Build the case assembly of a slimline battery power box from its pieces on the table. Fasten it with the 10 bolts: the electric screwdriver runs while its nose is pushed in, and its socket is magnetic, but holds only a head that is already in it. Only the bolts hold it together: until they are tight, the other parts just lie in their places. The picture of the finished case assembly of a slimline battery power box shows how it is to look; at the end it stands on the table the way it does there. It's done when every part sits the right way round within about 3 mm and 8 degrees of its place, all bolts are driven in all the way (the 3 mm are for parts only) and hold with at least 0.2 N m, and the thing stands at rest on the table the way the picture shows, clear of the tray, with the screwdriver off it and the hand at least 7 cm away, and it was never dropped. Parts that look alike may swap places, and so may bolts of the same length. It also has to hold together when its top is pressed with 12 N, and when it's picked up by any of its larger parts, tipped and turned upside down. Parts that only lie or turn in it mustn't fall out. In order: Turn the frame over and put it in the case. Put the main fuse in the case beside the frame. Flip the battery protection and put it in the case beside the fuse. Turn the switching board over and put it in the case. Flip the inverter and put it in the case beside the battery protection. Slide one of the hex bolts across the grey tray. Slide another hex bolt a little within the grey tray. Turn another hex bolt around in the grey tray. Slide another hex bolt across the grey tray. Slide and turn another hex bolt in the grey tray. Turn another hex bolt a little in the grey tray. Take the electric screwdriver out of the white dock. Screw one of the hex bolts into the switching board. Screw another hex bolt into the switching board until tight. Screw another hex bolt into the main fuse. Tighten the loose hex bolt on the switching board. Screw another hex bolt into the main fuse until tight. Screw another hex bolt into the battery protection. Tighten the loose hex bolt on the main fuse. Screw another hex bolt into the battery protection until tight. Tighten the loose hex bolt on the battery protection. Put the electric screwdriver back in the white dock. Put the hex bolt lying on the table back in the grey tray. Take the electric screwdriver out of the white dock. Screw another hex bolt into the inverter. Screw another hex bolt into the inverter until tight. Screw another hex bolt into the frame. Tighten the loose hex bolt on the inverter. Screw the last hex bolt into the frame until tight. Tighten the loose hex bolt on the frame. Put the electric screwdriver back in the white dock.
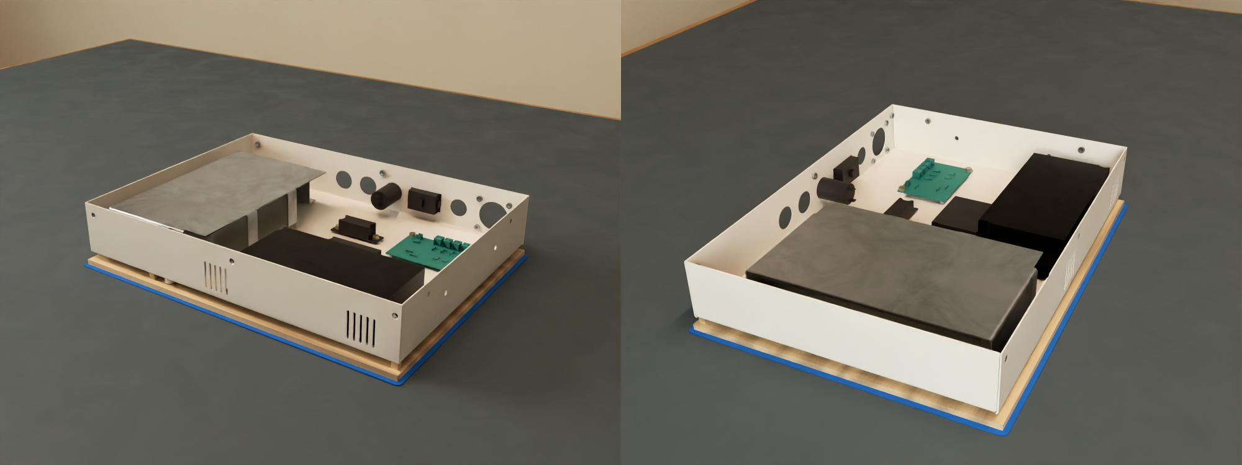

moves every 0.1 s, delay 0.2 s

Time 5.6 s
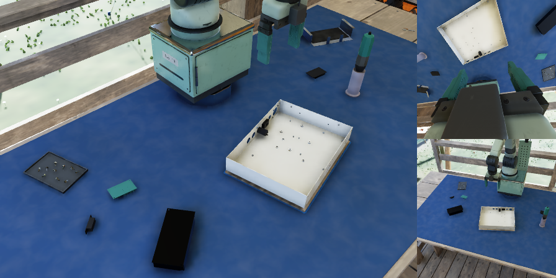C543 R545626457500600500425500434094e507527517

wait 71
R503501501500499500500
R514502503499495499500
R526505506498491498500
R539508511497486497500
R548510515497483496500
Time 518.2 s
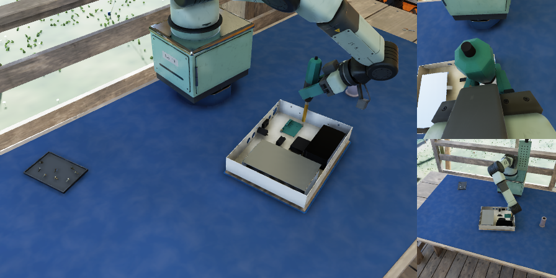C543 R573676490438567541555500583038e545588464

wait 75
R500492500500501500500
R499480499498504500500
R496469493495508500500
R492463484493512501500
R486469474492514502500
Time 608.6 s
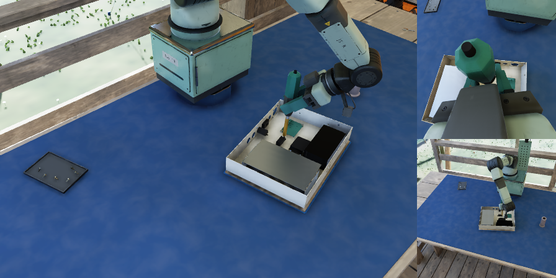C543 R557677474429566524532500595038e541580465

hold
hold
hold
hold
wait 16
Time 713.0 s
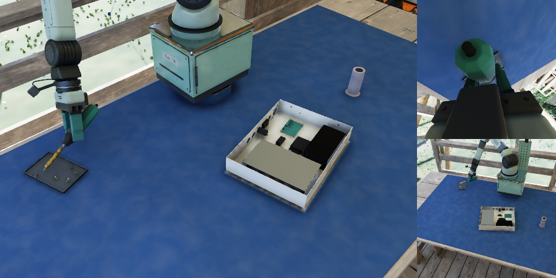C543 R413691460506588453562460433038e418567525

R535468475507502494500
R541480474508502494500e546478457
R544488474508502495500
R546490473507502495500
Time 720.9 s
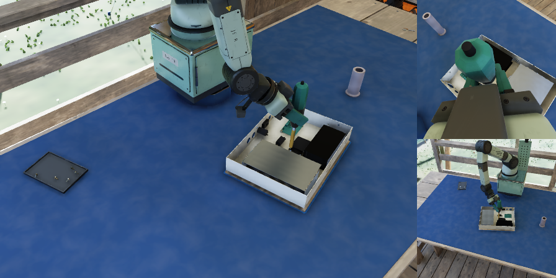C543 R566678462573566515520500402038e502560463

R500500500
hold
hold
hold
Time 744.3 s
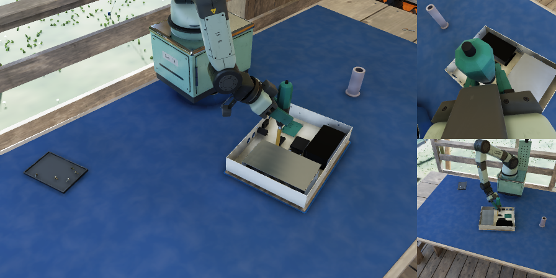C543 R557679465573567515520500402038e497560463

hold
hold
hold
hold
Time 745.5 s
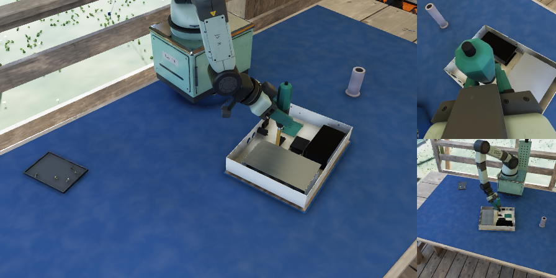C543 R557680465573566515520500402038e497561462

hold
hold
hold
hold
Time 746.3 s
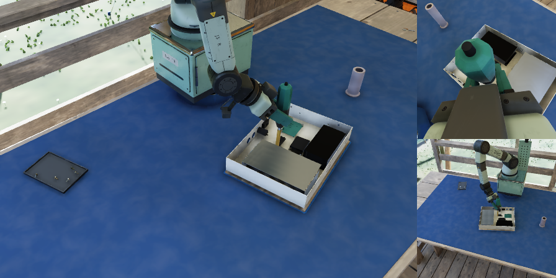C543 R557680465573566515520500402038e497562462

hold
hold
hold
hold
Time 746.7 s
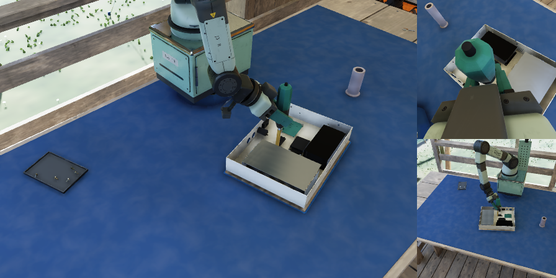C543 R557681465573566515520500402038e497562462

hold
hold
R500503500
hold
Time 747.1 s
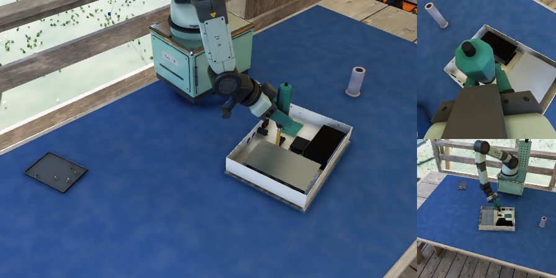C543 R557681465573566515520500402038e497562462

hold
hold
hold
hold
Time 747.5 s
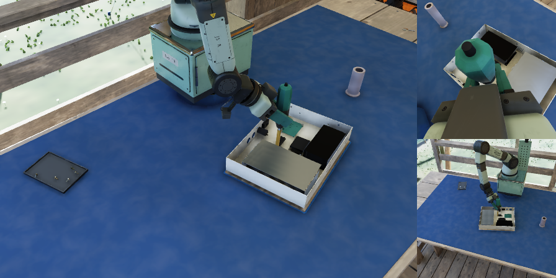C543 R557681465573566515520500402038e497562462

hold
R500500500
R500497500
R500495500
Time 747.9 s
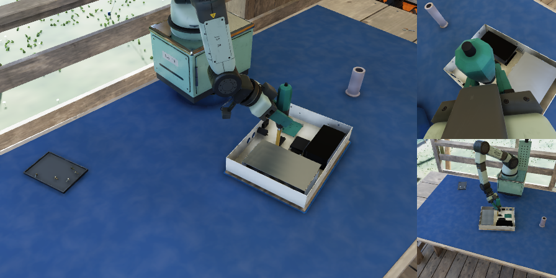C543 R557681465573566515520500402038e497562462

R501493500
R500490500
R500490500
R499493500
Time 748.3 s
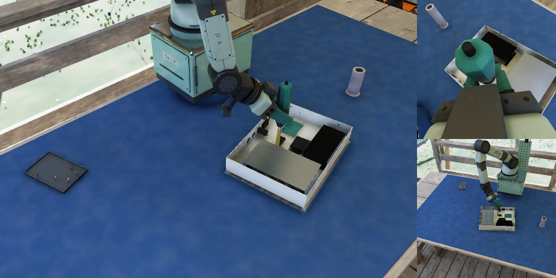C543 R557679465573567515520500402038e497559464

hold
hold
hold
hold
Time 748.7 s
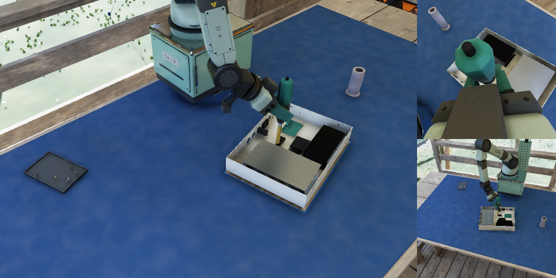C543 R557677465573566515520500402038e497558465

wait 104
R500497500
R499494499
R499486500498499501500
R499477501495499503500
R496469499490497505500
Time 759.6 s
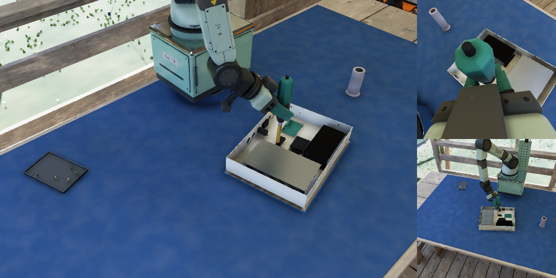C543 R557674465573567515521499402038e497555467

R491466494486496507500
R480477485485496508500
R471490475485496509500
R464501470485496509500
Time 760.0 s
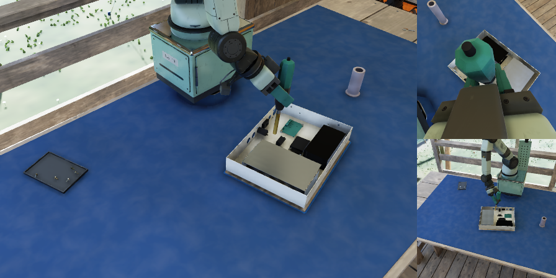C543 R552662462565576505526484405038e498541483

R460506470485496509500e486499501
R456508474485496509500
R452508477486496509500
R449508479487497508500
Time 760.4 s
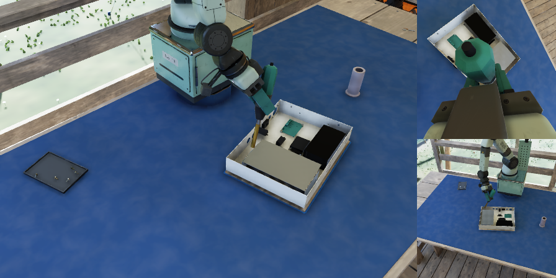C543 R536664450555583491535467412038e493540485

R447509480488497508500
R448508483489497508500
R446508485489497508500
R446508489490497508500
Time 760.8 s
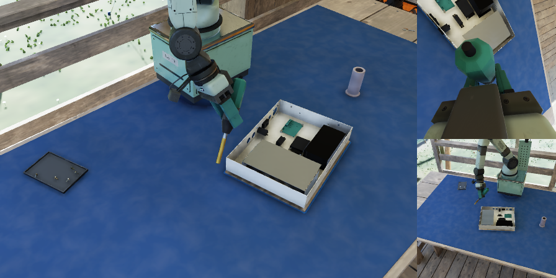C543 R514668442546586478544457421038e485541484

R446507493490497507500
R445507496491497507500
R445508499492497507500
R445509502492497506500
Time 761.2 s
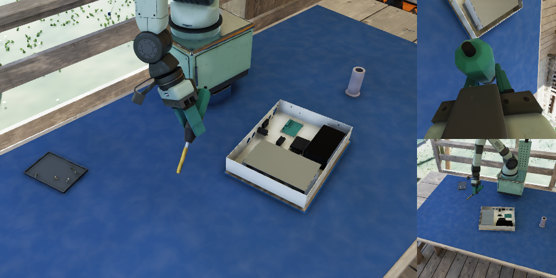C543 R491671439537587467552451430038e476543483

R445509505493497506500
R443508507494497506500
R445506508494497506500
R445505511494497505500
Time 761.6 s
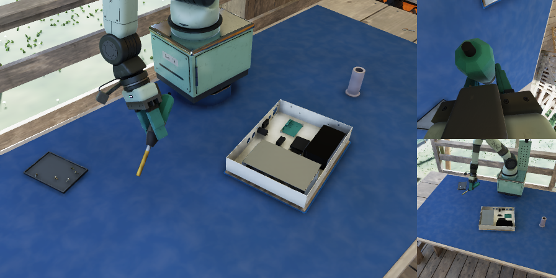C543 R467675440532586460560449438038e465547483

R447503513495497505500
R448502515496497505500
R447503516496497505500e472509511
R448503518496497504500
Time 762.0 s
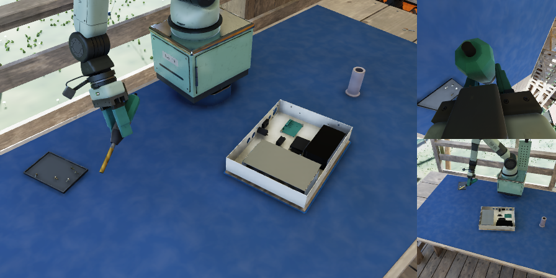C543 R444677445527585455567450445038e454551486

R449503520497497504500
R449503524498497504500
R451504525498497504500
R451508526498496504500
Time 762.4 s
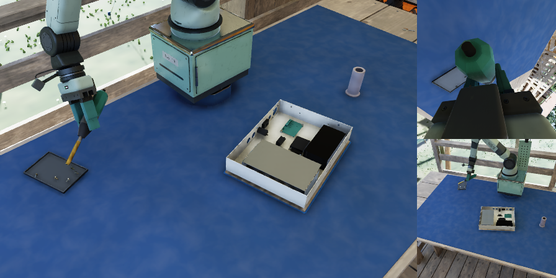C543 R422679454524584452572451451038e443556490

R454514525498496503500
R462524521499496503500
R471532517499496503500
R480534512500497502500
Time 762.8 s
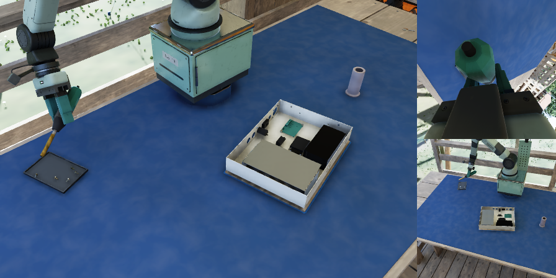C543 R403686464523584451577454457038e431566494

R487531509500498501500
R493525505500498501500
R497518503
R499509501
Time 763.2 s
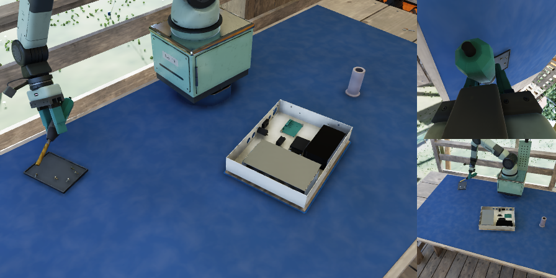C543 R397699468524584452580455460038e422578495

hold
hold
R500499500
hold
hold
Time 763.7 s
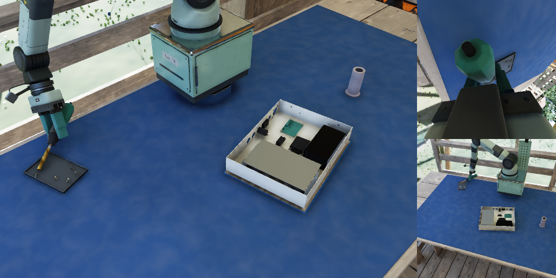C543 R397702469523584452580455461038e421580495

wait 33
R500499499
R499502497
R499503496
R499503496
R498501496
R498500496
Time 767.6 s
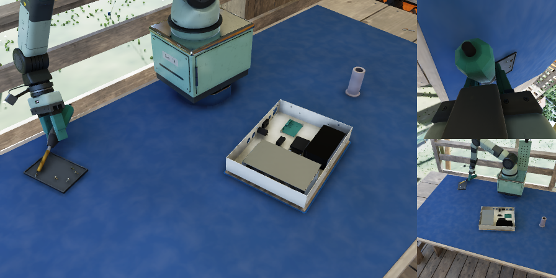C543 R396703467523584452580455461038e421581494

R499500497501500500500
hold
R500499500
R501499502
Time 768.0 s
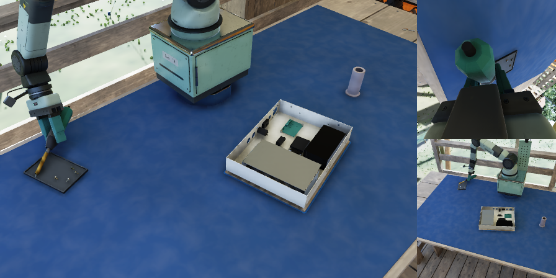C543 R396703466523584451580455461038e421582493

R502497504
R503495508
R502494508
hold
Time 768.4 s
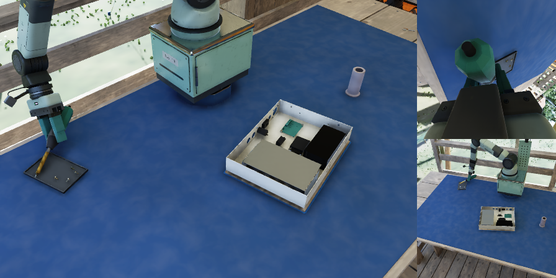C543 R396702467523584452580455461038e421581494

R500498502
hold
hold
hold
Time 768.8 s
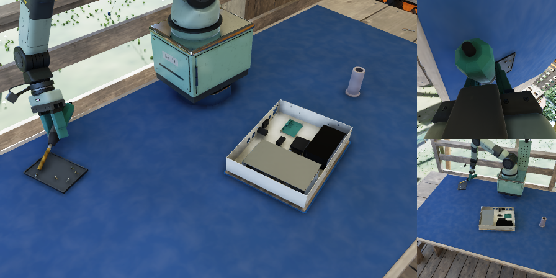C543 R397701469523585452580455461038e421580494

hold
hold
hold
hold
hold
hold
hold
hold
hold
hold
hold
R500499500
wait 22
R501499499500501500500
R504500496501505501500
R507501493501508502500
R506502494501506502500e502495501
R502502496
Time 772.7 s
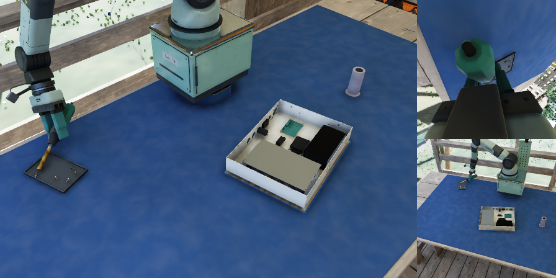C543 R398702467520585451579456457038e423578494

R498501497
R498501497
R499500497
R499500498
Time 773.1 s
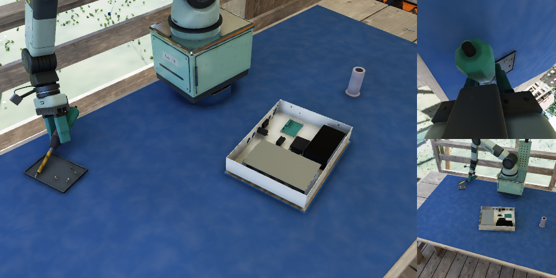C543 R399703465517586451578458453038e422578494

hold
R500499500
R501499502
R502498504
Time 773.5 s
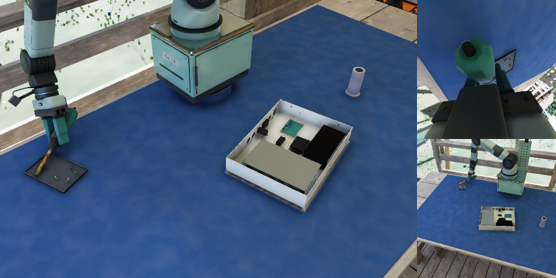C543 R398703465517585451578458454038e422579494

R503496508
R503494508
R502495506
hold
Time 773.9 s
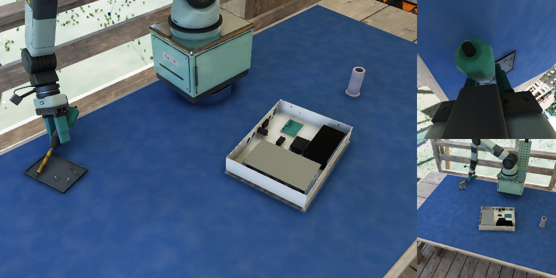C543 R399702467517586451578458453038e423577495

hold
hold
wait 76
R501498499500501500500
R504496498500504500500
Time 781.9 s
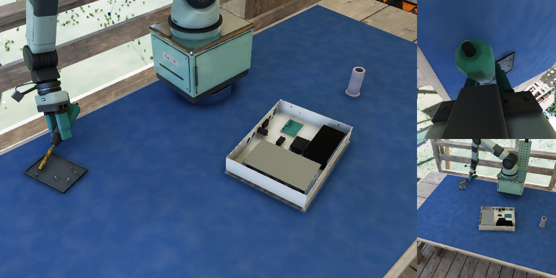C543 R400701468517586451578458453038e423577495

R508493497501509501500
R514493496501514502500
R517494494502517503500
R519494492503518502500
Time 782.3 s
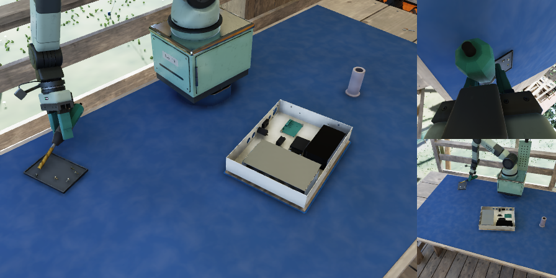C543 R403699466509586450572459444038e425572495

R519494491503518502500
R518495490503519502500
R516496490503519502500
R516497488503519502500
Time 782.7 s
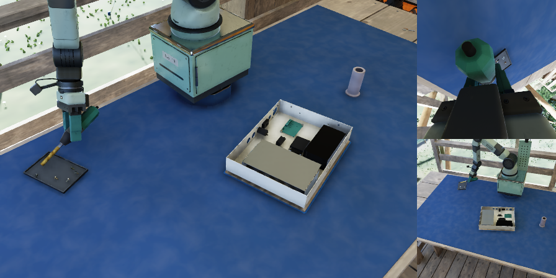C543 R411698463493588453555464425038e433566490

R515497487503520502500
R514497486503520501500
R513498486503519501500
R512499485503519501500
